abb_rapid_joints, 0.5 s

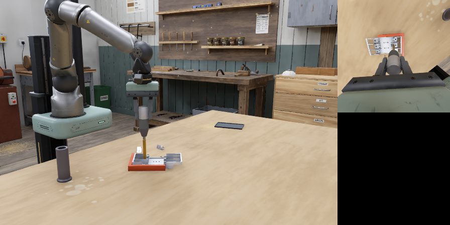R joints 40 37 51 99 -32 60 -108, 559 -29 187, -1 2 -100, -77 -64 -1, 36. Torso joints 485. Base. Camera 1281 -792 430, -61 76 -22, 78 62 0
MoveAbsJ [40.0,37.2,50.7,99.0,-31.7,59.6,-108.4], vmax, fine, tool0;
g_MoveTo 35.6;
Set_torso [484.6];
Set_base [0.0,0.0,0.0];

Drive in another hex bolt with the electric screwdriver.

MoveAbsJ [39.7,37.5,50.5,98.7,-31.6,60.4,-108.4], vmax, fine, tool0;
g_MoveTo 0.4;
